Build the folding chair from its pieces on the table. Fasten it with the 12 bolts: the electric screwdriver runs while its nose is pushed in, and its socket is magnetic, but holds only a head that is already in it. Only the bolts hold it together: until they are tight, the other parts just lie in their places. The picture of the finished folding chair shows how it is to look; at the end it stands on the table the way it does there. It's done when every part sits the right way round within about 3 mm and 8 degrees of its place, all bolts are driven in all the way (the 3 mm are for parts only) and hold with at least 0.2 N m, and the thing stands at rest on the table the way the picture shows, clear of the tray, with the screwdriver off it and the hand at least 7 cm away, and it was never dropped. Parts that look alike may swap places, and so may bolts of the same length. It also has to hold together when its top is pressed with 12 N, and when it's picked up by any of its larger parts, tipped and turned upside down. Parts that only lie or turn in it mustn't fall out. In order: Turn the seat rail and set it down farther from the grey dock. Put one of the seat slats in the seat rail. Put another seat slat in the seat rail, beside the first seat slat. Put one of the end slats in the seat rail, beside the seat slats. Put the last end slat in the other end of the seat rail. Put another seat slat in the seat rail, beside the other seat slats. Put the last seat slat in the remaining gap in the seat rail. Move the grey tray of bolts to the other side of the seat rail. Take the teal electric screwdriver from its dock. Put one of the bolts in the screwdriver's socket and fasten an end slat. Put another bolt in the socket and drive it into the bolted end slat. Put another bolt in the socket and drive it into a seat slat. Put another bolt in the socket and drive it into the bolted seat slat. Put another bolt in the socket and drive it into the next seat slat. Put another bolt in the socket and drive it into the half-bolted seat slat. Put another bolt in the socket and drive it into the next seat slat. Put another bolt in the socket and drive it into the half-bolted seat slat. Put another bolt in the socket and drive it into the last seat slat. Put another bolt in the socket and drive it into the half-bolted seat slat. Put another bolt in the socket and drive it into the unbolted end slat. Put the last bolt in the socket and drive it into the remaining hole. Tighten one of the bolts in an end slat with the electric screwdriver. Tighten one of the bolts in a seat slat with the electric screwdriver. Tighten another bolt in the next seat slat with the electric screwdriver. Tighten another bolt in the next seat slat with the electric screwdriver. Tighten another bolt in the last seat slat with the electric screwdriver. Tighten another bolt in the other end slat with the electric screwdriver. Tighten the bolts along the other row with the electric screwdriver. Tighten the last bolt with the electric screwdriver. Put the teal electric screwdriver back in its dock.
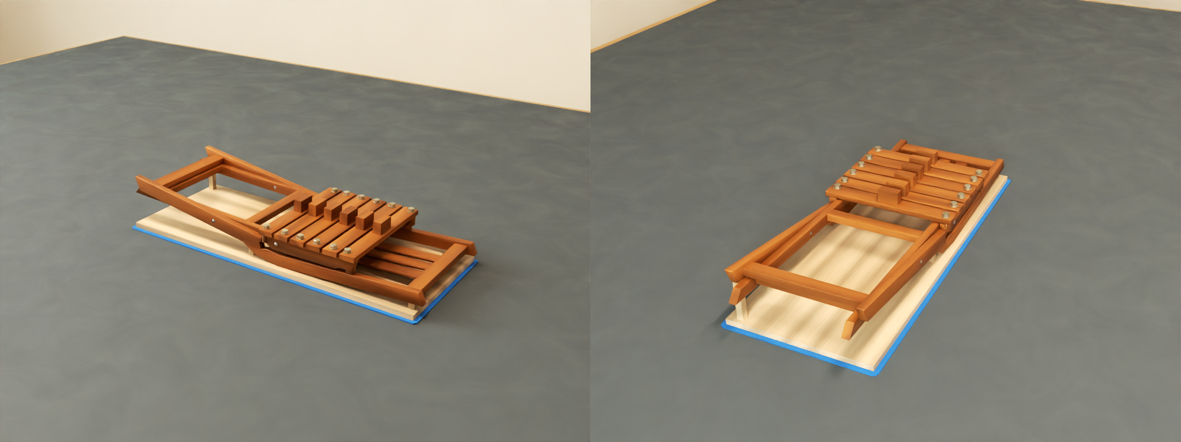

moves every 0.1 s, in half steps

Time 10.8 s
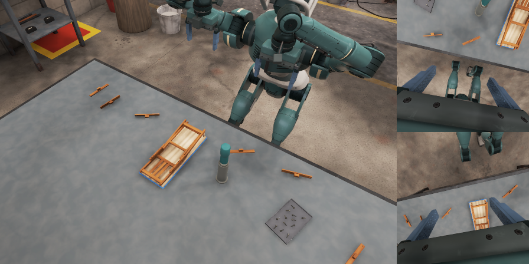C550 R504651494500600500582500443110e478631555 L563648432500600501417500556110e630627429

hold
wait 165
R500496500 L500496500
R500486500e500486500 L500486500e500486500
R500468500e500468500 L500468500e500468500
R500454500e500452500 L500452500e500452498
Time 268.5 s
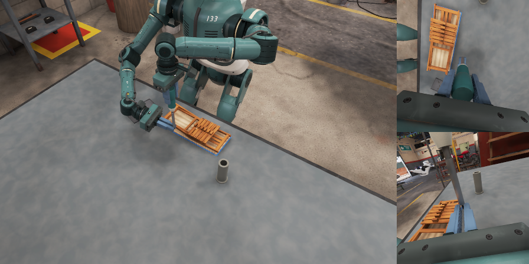C550 R477710434590517460459501409007e419692530 L476670433501600500444500417034e551621438

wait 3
L500498500
L500494500
R498498502 L504492501
R491498507 L508490501
R479500515501500506500 L519496505
R467504525499498516500 L531508511
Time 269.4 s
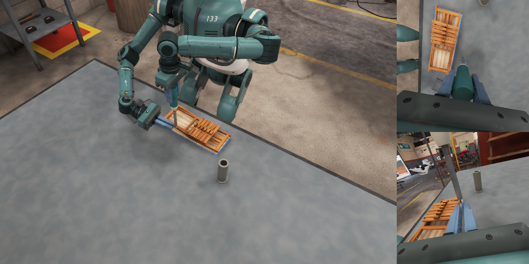C550 R474710436589520460459500409007e417692532 L479669434501600500444500417034e553621438

R455506539498496532500 L543524522
R444510555499492551500 L549536531
R433514568501488565503 L545542532
R427516579503480578500 L538542529e535510498
R426516585506474584500 L523532520
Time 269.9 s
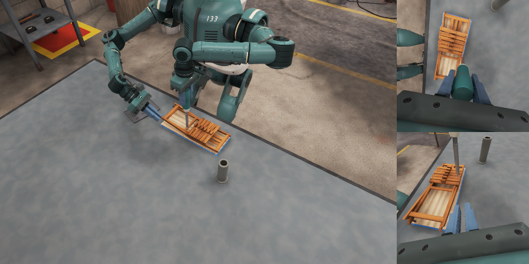C550 R458713452570564469475481405010e401676541 L490679441501600500444500417034e564624437

R424516588508470585500e458398519 L512520510
R424520586512468581500 L505510505
R425526584515466578500
R430534575518468570500 L500498500
R440544565518470558500
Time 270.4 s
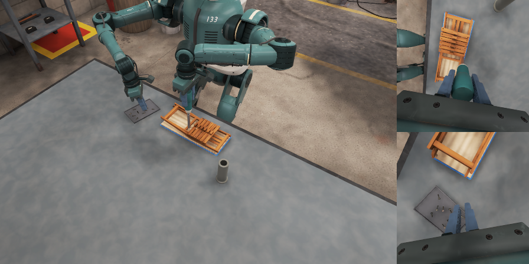C550 R439720473519598491515488402010e394656545 L491681442501600500444501417034e565625437

R455550549517476544500
R470550533513484531500
R482542521509490518500
R494528509
R497516504
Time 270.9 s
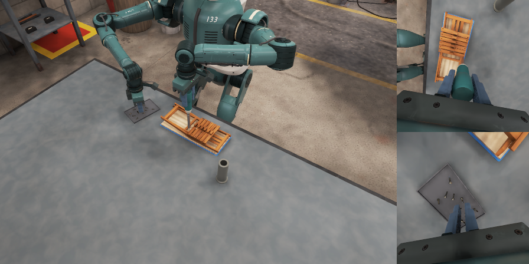C550 R433730480501600500526500404010e395657542 L491681442501600500444501417034e565625437

R500508500500500502500
hold
hold
hold
hold
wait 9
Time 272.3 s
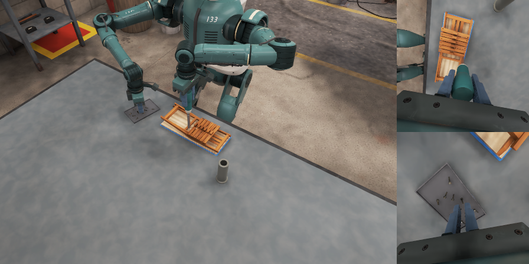C550 R433731480500600500526500404010e395657542 L491681442501600500444501417034e565625437

hold
hold
hold
hold
hold
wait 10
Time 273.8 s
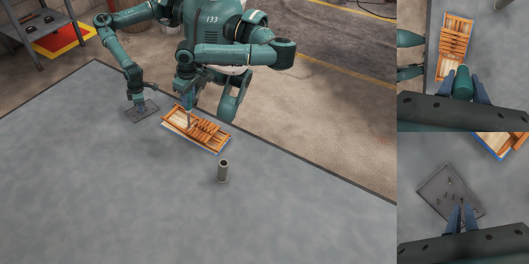C550 R433731480500600500526500404010e395657542 L491681442501600500444501417034e565625437

L500500500
R500504500 L500504500
R500510500 L498508502
R500516500 L496512501
R500520500 L496516501
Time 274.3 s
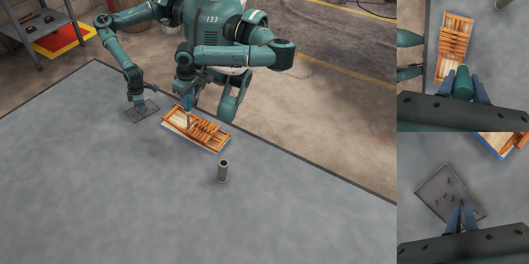C550 R433733480500600500526500404010e396658542 L490684442501600500444501417034e565626436

R500520500 L498518502
R500516500 L498514500
R500512500 L500510500
L500506500
R500502500 L502506500
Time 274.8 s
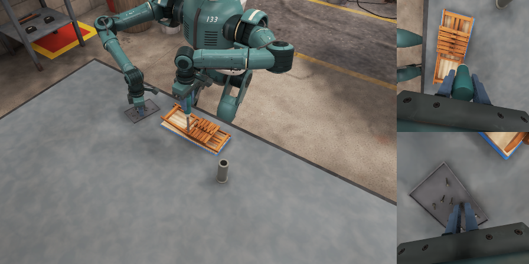C550 R433736480500600500527500404010e396660541 L490687442501600500444501417034e564627436

R500502500
hold
R500502500500500500490
hold
hold
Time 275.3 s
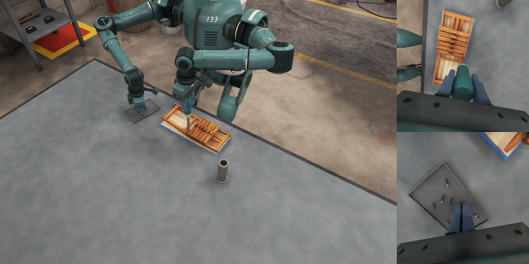C550 R433736480500600500527500404002e396660541 L490687442501600500444501417034e564628436

hold
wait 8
R500500502
R500494502 L500500500
R500486500 L500502500
R500478498 L500504500
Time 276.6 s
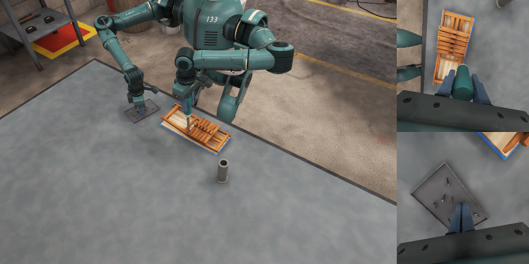C550 R433734480500600500527500404002e396659541 L490688442501600500444501417034e564628436

R500474500 L500504500
R500478502 L500502500
R500482500
L500500500
hold
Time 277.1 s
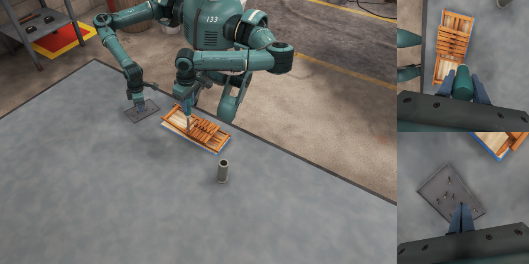C550 R433730480500600500527500404002e395657542 L490689442501600500444501417034e564628436

L500500500
L500500500
hold
hold
hold
hold
L500502500
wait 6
R507492497500502498500 L500504500
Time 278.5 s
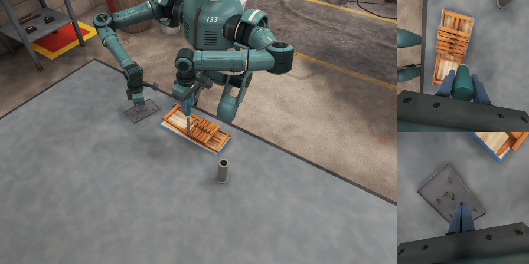C550 R433730480500600500526500404002e395657542 L490689442501600500444501417034e564628436

R515482495499504494500 L500510500
R528466489496510489500 L500512500
R543454485493516483500
R563446476490522474500
R580450469489528468500e504496490
